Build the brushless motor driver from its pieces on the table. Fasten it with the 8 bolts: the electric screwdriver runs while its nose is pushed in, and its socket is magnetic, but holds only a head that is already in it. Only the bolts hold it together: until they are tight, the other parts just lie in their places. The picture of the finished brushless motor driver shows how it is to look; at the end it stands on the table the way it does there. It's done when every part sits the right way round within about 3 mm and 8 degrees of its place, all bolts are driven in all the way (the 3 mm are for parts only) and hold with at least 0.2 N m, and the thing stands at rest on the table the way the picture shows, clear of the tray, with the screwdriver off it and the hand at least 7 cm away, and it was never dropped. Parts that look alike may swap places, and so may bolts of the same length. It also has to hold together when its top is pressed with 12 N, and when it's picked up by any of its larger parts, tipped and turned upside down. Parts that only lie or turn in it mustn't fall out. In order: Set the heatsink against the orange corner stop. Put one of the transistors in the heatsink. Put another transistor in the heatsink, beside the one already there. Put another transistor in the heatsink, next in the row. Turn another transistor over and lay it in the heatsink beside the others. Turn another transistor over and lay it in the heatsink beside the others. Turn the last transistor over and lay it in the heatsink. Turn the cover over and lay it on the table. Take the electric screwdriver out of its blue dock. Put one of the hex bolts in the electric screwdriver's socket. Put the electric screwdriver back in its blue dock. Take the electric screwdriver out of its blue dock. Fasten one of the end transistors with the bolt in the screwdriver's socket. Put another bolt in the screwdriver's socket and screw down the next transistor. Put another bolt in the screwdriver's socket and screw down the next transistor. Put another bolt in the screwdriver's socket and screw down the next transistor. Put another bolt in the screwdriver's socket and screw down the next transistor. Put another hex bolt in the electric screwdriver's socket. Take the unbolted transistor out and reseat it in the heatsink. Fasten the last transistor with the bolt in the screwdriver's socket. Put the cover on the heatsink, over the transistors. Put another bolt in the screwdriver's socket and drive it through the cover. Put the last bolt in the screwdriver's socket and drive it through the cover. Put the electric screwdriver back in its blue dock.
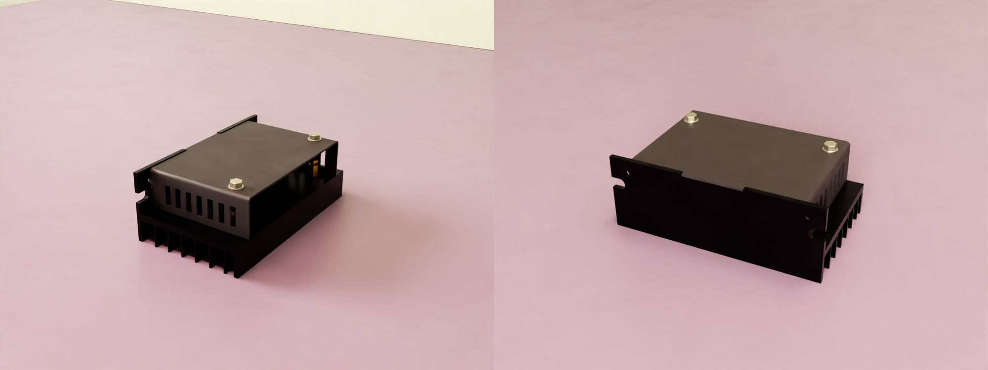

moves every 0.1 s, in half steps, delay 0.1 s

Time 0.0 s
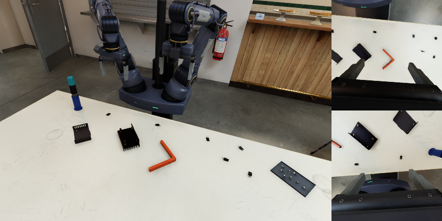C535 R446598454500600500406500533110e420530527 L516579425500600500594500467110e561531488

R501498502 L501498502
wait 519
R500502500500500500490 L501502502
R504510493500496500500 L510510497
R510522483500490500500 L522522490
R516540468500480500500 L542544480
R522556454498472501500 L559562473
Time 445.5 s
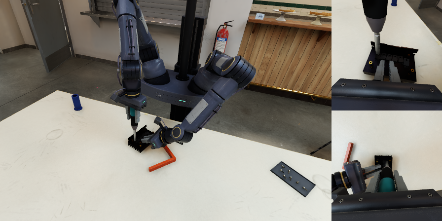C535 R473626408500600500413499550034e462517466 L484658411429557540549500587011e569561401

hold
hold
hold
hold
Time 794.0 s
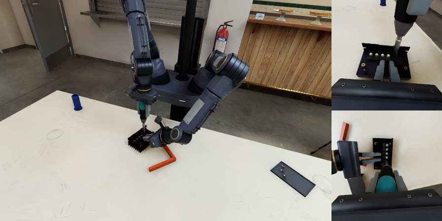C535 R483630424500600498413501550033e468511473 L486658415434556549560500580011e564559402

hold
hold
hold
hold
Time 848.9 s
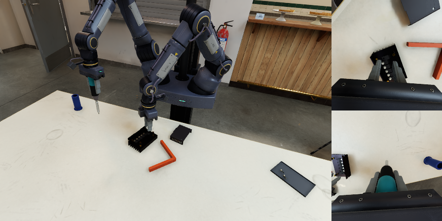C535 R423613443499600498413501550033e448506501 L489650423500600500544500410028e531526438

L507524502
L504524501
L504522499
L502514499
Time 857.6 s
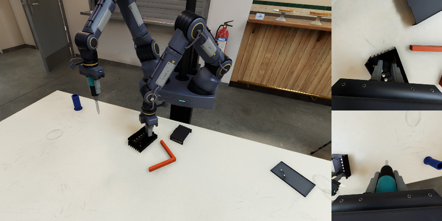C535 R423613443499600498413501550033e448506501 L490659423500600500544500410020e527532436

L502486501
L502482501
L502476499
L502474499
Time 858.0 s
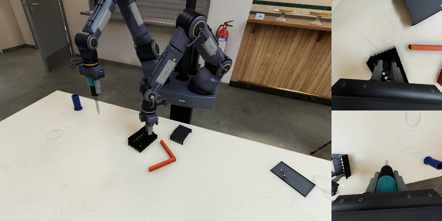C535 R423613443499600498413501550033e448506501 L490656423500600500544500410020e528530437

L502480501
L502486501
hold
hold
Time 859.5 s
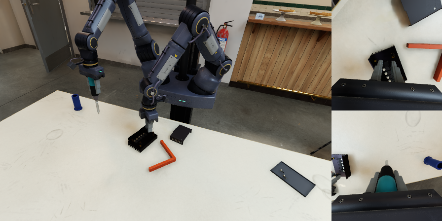C535 R423613443499600498413501550033e448506501 L490652422500600500544500410020e531528438

hold
hold
hold
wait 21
L507500509
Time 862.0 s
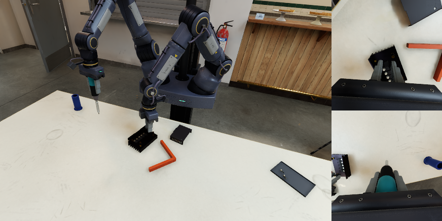C535 R423613443499600498413501550033e448506501 L490652422500600500544500410020e531528438

L514500519
L527502536
L542506553
L548514559500502500500
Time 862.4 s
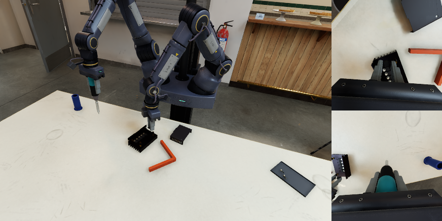C535 R423613443499600498413501550033e448506501 L493652428500600500544500410020e531526439

L544522554
L532534539
L517544524
L507538509
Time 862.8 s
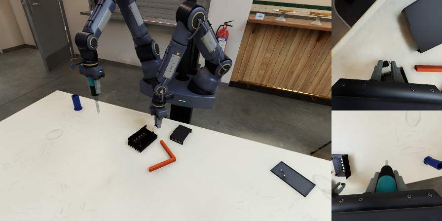C535 R423613443499600498413501550033e448506501 L501658437500600500543500410020e528525444

L503526503
L502512501
hold
hold
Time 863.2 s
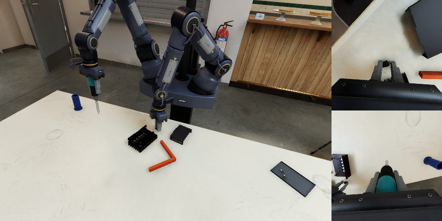C535 R423613443499600498413501550033e448506501 L501663438500600500544500410020e523530443

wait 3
L502500499
L502504499
L502506501
L502506501
L502504501
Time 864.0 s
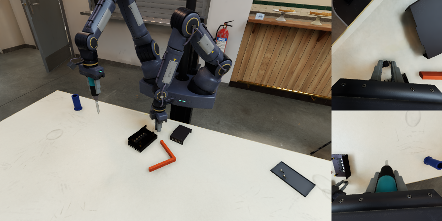C535 R423613443499600498413501550033e448506501 L501664438500600500544500410020e523530443

L502504501
L502498501
hold
hold
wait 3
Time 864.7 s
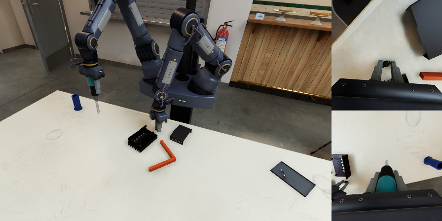C535 R423613443499600498413501550033e448506501 L501665438500600500544500410020e523531443

hold
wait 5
L502500501500500500515
L502500501500500500508
hold
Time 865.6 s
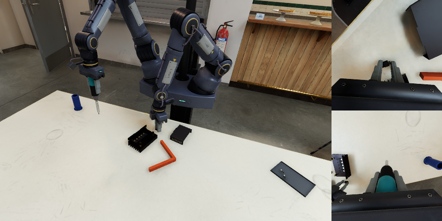C535 R423613443499600498413501550033e448506501 L501665438500600500544500410020e523531443

hold
hold
hold
hold
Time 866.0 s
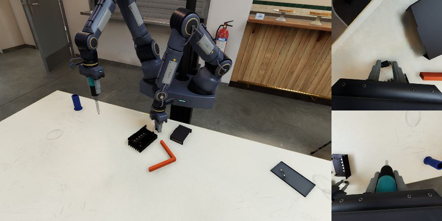C535 R423613443499600498413501550033e448506501 L501665438500600500544500410028e523531443

L502496501
L502490501
L502484499501498502500
L500480500501492502500
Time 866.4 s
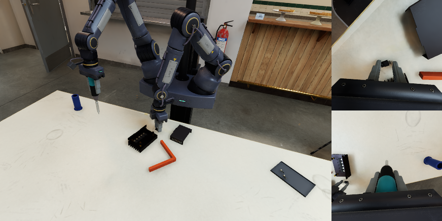C535 R423613443499600498413501550033e448506501 L501664438500600500544500410028e523530443

L502480501500472500500
L503482503500454500500
L505488503500446500500
L507492502500450500500
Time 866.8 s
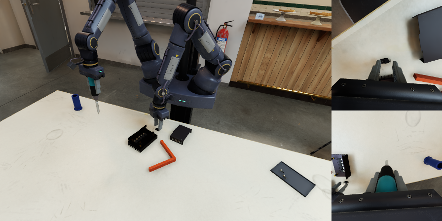C535 R423613443499600498413501550033e448506501 L501660438499600500563501422028e525527445

L504492501500460500500
L502494501500474500500
L502496501498486501500
hold
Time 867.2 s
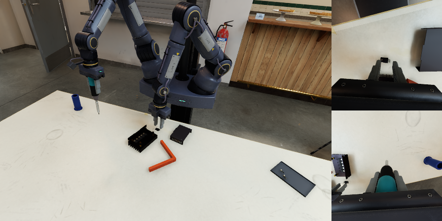C535 R423613443499600498413501550033e448506501 L502659438500600500581500441028e524526448

L502500501500500500500
hold
hold
hold
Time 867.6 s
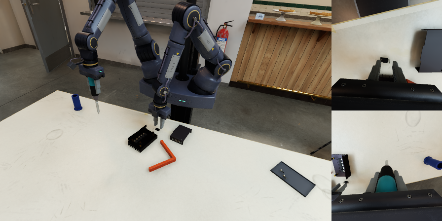C535 R423613443499600498413501550033e448506501 L502659438500600500581500442028e524526449

hold
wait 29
L502500501
L502504501500502500500
L502510501
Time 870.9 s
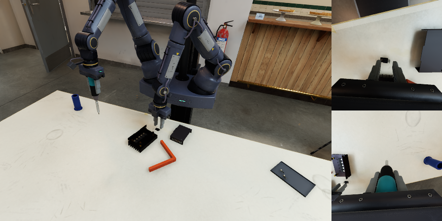C535 R423613443499600498413501550033e448506501 L502659438500600500581500442028e524526449

L502516501500502500500
L502520501500502500500
L502516501
L502508501
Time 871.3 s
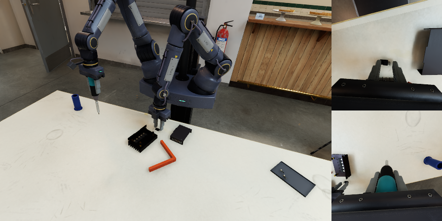C535 R423613443499600498413501550033e448506501 L502662438500600500580500440028e522528447

L502504501
hold
hold
hold
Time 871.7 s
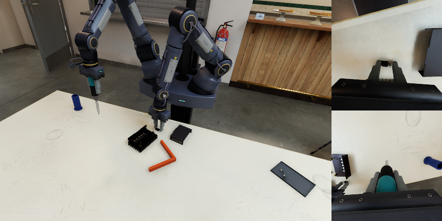C535 R423613443499600498413501550033e448506501 L502664438500600500580500440028e521529447

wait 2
L502500501
L502504501
L502508501
L502508501
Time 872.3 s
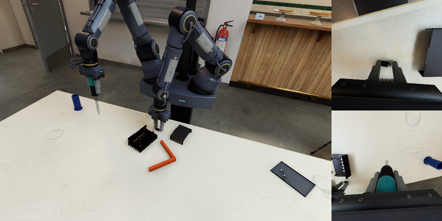C535 R423613443499600498413501550033e448506501 L502664438500600500580500440028e521530447

hold
L502498501
hold
hold
